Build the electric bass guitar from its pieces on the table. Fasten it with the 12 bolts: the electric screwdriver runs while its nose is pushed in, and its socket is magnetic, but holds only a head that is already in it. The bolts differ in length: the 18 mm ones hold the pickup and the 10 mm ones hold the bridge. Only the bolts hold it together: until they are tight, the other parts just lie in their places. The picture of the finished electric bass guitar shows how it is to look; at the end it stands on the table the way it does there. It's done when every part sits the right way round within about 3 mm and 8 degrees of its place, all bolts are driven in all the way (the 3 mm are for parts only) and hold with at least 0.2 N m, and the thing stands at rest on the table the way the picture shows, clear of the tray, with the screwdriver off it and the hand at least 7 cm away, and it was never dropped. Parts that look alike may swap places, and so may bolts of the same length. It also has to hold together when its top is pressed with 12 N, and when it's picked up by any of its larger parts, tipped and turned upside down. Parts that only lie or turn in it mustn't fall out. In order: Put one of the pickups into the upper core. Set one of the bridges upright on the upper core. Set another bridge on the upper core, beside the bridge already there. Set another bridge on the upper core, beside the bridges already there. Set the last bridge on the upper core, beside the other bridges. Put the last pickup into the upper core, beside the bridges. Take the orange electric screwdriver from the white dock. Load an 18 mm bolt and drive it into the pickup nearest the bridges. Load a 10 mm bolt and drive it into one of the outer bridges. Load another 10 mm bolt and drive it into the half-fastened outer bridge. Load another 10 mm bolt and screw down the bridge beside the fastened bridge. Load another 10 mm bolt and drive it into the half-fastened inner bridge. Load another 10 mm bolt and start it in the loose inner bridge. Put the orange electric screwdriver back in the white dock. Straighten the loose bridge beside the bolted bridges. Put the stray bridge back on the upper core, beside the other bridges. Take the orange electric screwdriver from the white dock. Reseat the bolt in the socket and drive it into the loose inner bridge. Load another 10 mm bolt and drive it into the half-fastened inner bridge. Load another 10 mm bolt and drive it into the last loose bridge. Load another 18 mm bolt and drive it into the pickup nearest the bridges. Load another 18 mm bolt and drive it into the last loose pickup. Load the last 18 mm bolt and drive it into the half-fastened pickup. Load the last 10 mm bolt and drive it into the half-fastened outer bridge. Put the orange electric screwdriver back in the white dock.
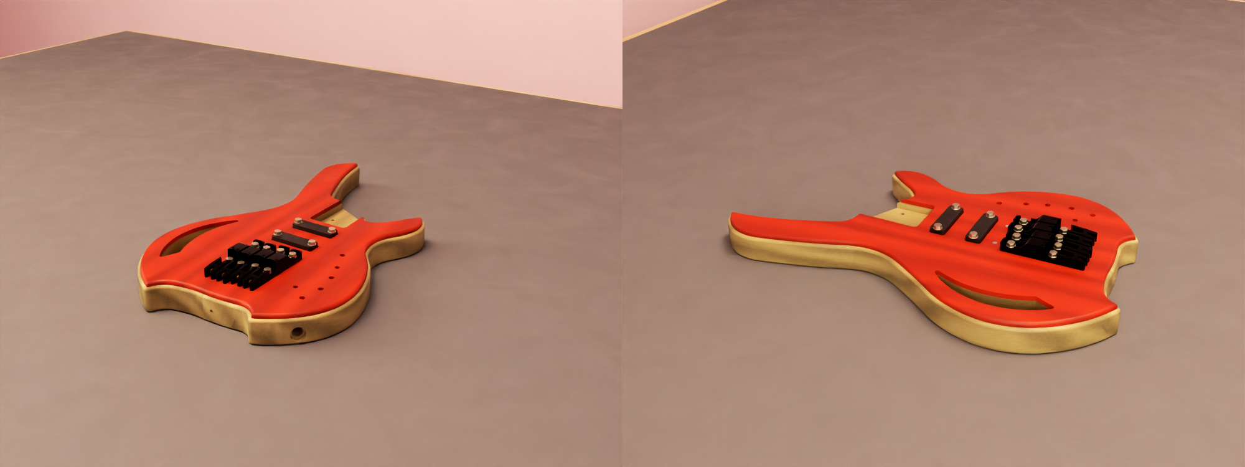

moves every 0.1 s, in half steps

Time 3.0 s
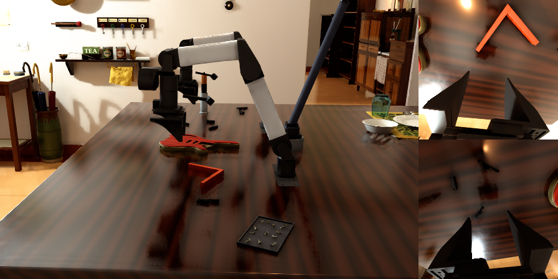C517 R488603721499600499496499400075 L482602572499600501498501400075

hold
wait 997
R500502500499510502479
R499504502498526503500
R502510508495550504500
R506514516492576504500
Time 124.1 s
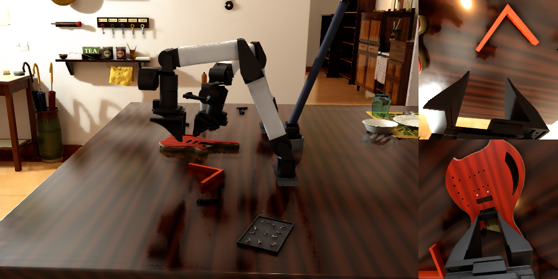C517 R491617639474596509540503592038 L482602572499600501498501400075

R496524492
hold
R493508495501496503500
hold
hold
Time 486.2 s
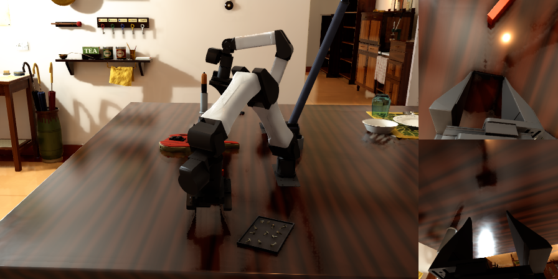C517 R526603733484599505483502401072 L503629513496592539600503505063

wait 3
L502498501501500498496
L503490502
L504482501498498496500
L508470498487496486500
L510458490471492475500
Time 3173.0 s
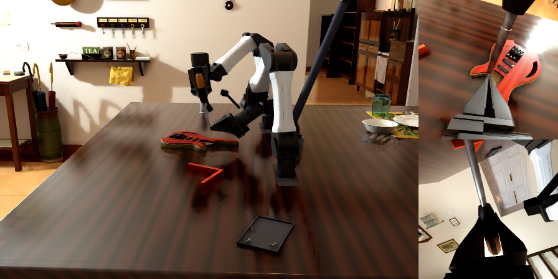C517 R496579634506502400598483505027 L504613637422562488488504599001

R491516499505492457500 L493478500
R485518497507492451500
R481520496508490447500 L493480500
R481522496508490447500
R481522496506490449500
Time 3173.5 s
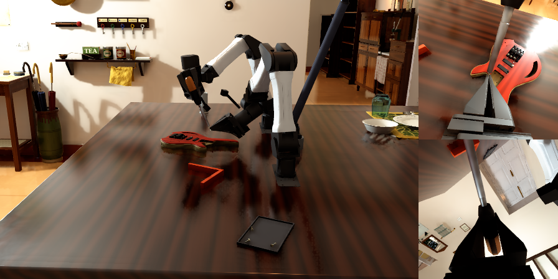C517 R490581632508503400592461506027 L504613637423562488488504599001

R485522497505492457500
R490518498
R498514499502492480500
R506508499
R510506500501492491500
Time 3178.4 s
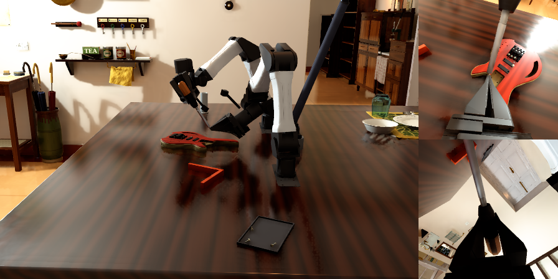C517 R487583632510503401586449507027 L504613636423562487487505599000

hold
hold
R507492500498496499500
hold
hold
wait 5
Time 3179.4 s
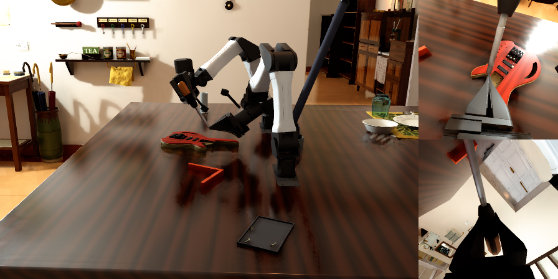C517 R487583631509503400586450506027 L504612636422561487487504599000

hold
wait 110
L497496501501500503524
hold
hold
R504490501499498502500 L500498500
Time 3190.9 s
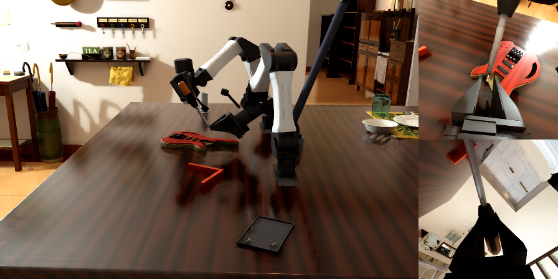C517 R487583632510503401586449507027 L504612636422561487487504599024

R502490501498498503500 L500500500499500502500
R499490502 L502500501500500500500
R496492502498500503500 L500502500
R487494501500502507500
R477496501500506510500 L501504498498500499500
R469494506502514521500
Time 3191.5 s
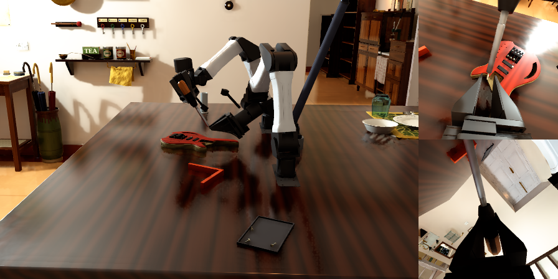C517 R485583632509503400587451506027 L504612636422561487487504599024

R465494512504524532500
R466488518508534545500
R468480522510540556500
R467474523510546563500
R463470525509550567500
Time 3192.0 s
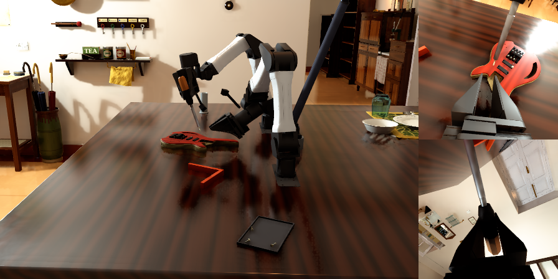C517 R482581635489508401595473487027 L504612636422561487487505599024

R466470525509550567500
R468468524509548565500
R474470521505542559500
R480474518502534550500
R483486515501524537500
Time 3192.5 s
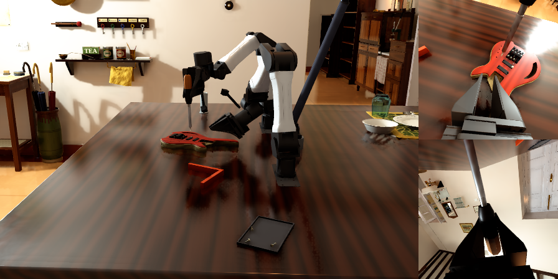C517 R481581639465508407594500465027 L504612636422561487487505599024

R483496515500514524500
R484498513497508518500
R488496511
R491492506
R491488503
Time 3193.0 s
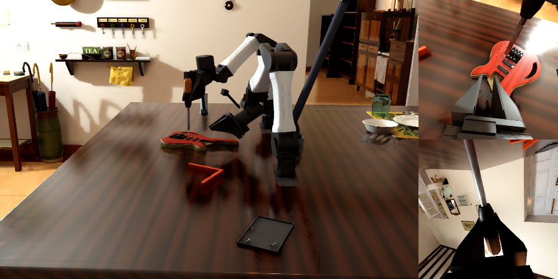C517 R480584641460509409592503461027 L504612636422561487487505599024

hold
hold
hold
hold
hold
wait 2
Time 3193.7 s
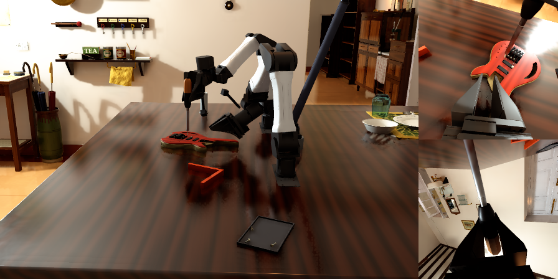C517 R480585641460508409592504460027 L504612636422561487487505599024

hold
hold
hold
hold
hold
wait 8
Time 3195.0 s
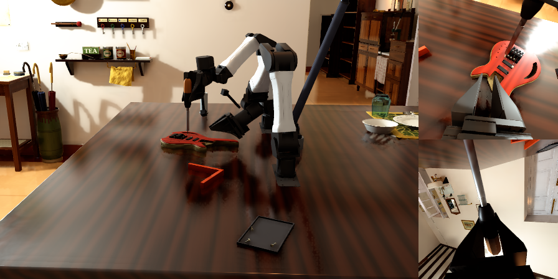C517 R480585641460508409592504460027 L504612636422561487487505599024

hold
hold
hold
hold
hold
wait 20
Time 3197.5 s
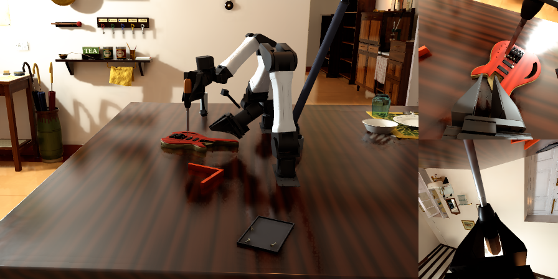C517 R480585641460508409592504460027 L504612636422561487487505599024

hold
hold
hold
L500502500
hold
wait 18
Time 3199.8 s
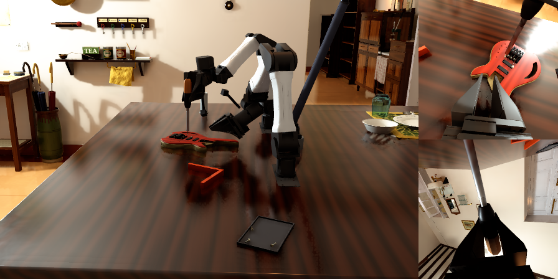C517 R480585641460508409592504460027 L504613636422561487487505599024

hold
hold
hold
hold
hold
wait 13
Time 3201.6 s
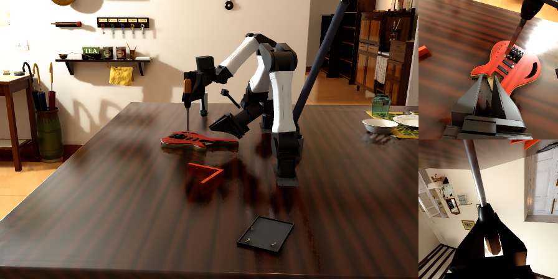C517 R480585641460508409592504460027 L504613636422561487487505599024

hold
hold
hold
hold
hold
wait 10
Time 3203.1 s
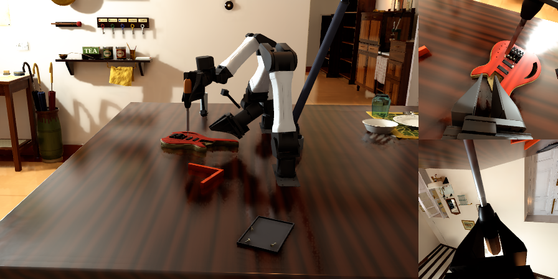C517 R480585641460508409592504460027 L504613636422561487487505599024

hold
hold
hold
hold
hold
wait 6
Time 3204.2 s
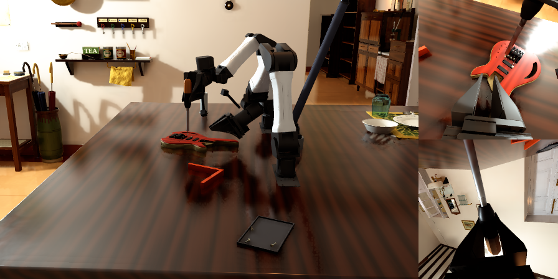C517 R480585641460508409592504460027 L504613636422561487487505599024

hold
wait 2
R495478494
R497480491
R495484489
R495486489
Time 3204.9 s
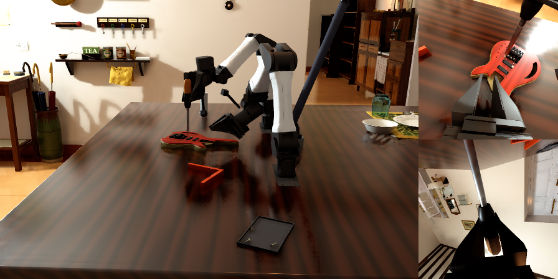C517 R480585641460508409592504461027 L504613636422561487487505599024

R493488493
R491488499
R491486503
R491486506
R492484504
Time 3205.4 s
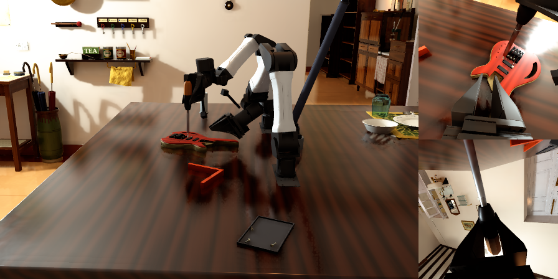C517 R480587641460508409592504460027 L504613636422561487487505599024

R492484504
hold
R494482498
R495480497
hold
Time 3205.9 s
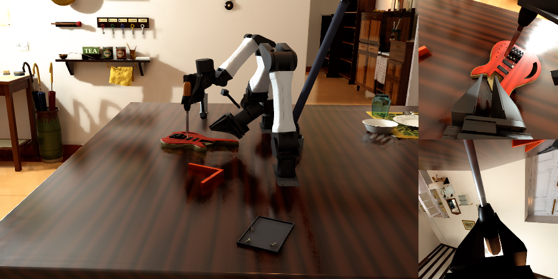C517 R479588642460508409591504460027 L504613636422561487487505599024

hold
hold
hold
hold
hold
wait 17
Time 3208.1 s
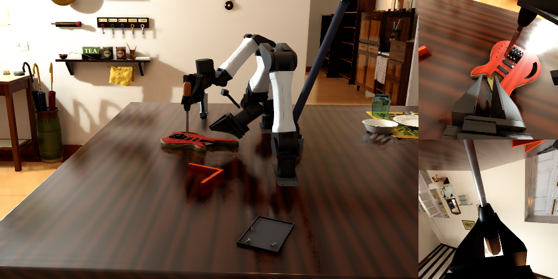C517 R479588642460508409591504460027 L504613636422561487487505599024

hold
hold
hold
hold
hold
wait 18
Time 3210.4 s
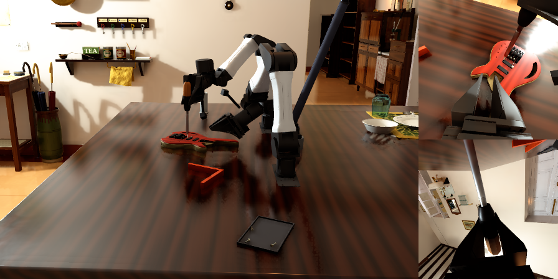C517 R479588642460508409591504460027 L504613636422561487487505599024

hold
hold
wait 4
L501506496500498493500
L502518487503494478500
L500530476510488458500
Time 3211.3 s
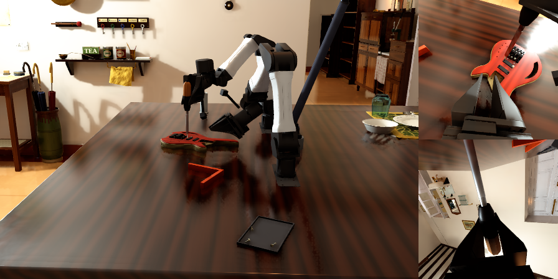C517 R479588642460508409591504460027 L504613636424563486486505599024

L496540461520480436500
L494546449531474420500
L491546443541470409500
L491542443551470409500
L489532446556470415500
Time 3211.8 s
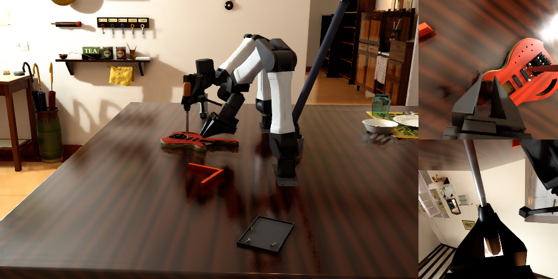C517 R479588642460508409591504460027 L497618624458590491465493593024

L488522450555474431500
L489512460546480451500
L492506473532486468500
L498502489
hold
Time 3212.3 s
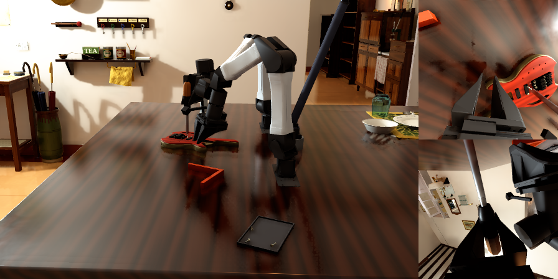C517 R479588642460508409591504460027 L493619616480598508449483584024

hold
hold
L503498502502502497500
hold
hold
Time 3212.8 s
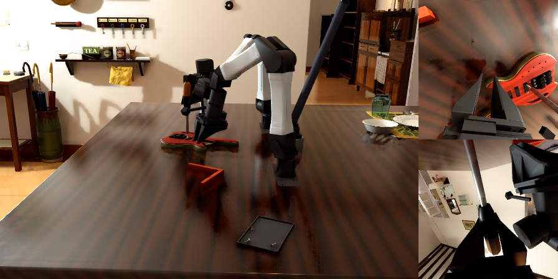C517 R479588642460508409591504460027 L493619616482598510449482584024

hold
hold
hold
hold
hold
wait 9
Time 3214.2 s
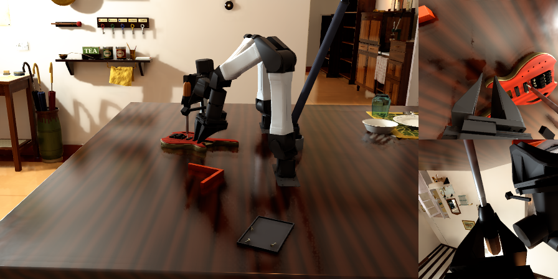C517 R479588642460508409591504460027 L493619616482598510449482584024

hold
hold
hold
hold
hold
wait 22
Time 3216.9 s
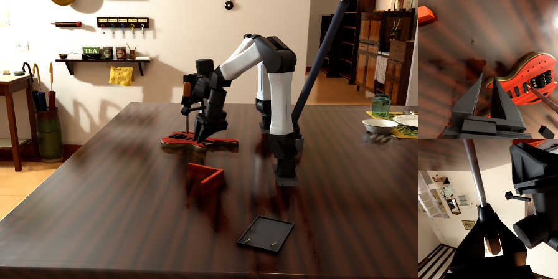C517 R479588642460508409591504460027 L493619616482598510449482584024

hold
hold
hold
hold
hold
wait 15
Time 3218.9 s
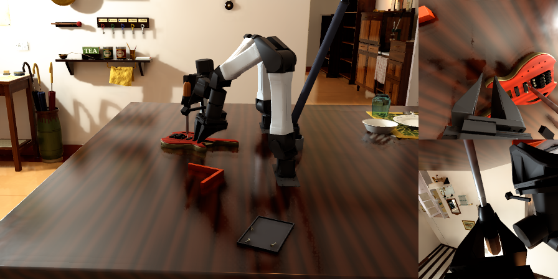C517 R479588642460508409591504460027 L493619616482598510449482584024

hold
hold
hold
hold
hold
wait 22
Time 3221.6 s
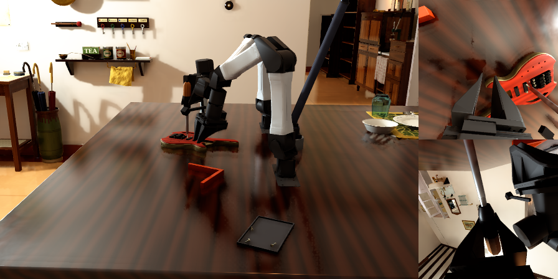C517 R479588642460508409591504460027 L493619616482598510449482584024

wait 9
R497480498
R497482498
R497484498
R498486499
hold
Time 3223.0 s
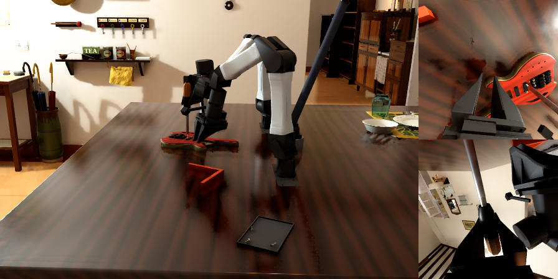C517 R479589642460508409591504460027 L493619616482598510449482584024

R497484498
R497484498
R497486498
R497488498
R497490498
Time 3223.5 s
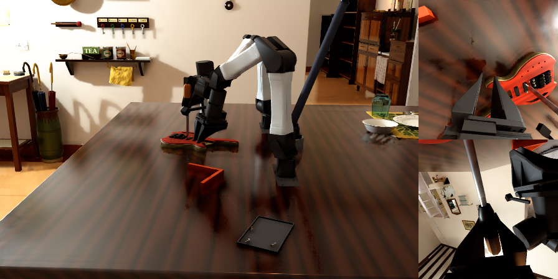C517 R480590642459508409591504460027 L493619616482598510449482584024

R498490496
R498490496
R498490496
hold
hold
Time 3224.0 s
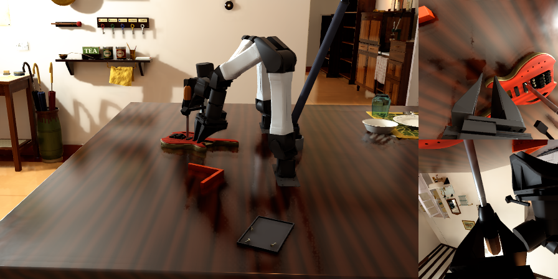C517 R480592642459508409591504460027 L493619616482598510449482584024

R497482498
hold
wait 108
L503500499498502499500
L502496501488504511500
L498490503473506525500
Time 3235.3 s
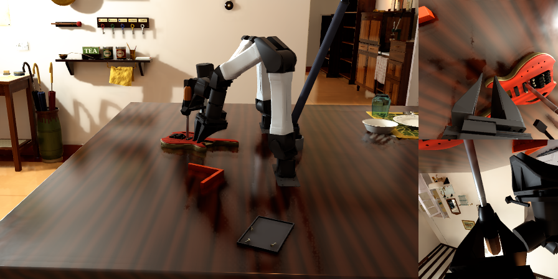C517 R480592642460508409591504460027 L493619617482598510449482584024

L502478521455514547500
L506464543442522567500
L520454565441532581500
L531448578447538587500
L539456571459536576500
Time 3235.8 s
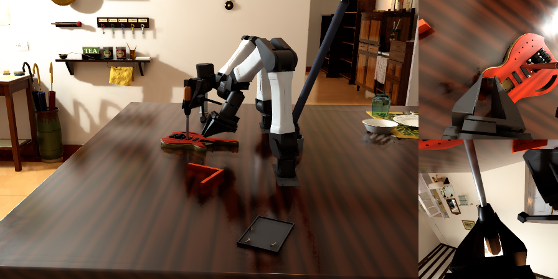C517 R480592642460508409591504460027 L500616628453588490472496596024

L538470558472530558500
L525478537483518539500
L512484518493508524500
hold
L496492499
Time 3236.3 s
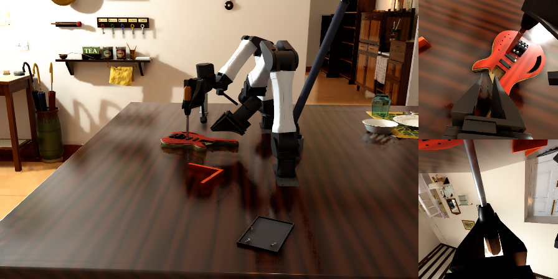C517 R480592642460508409591504460027 L506613636433573489488504599024

hold
hold
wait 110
R495482497
R498488496497500508500
R498498496498500503500
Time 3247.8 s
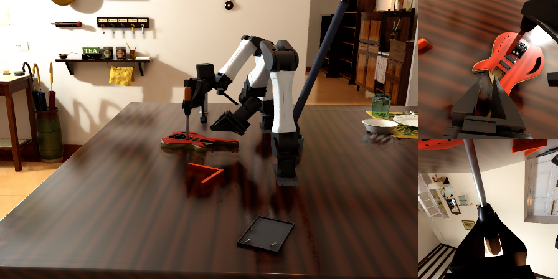C517 R480592642460508409592505460027 L505613636432572489487504599024

R501512498501500498500
R503530502503500492500
R508548506506500485500
R513564509510502478500
R516568509513502475500
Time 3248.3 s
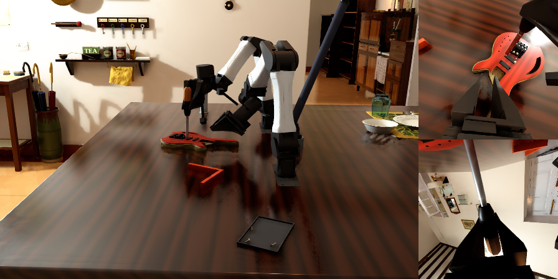C517 R480594642460507409592504460027 L505613636432572489487504599024

R516572509514502473500
hold
hold
hold
hold
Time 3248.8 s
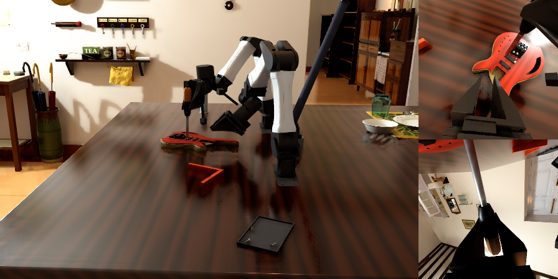C517 R480594642460508409592503460027 L505613636432572489487504599024

hold
R514564507
R513554506513502477500
R510540507513502482500
R505518503507502490500
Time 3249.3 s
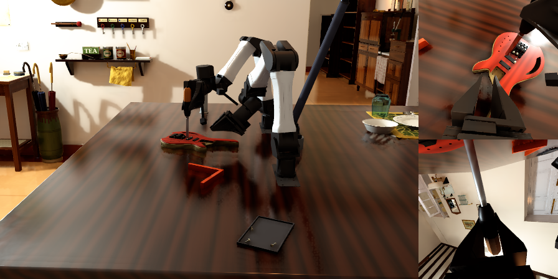C517 R480594642460508409592503460027 L505613636432572489487504599024

R501496503504500498500
R497486501501500503500
R497482498499500504500
R497482498498500506500
hold
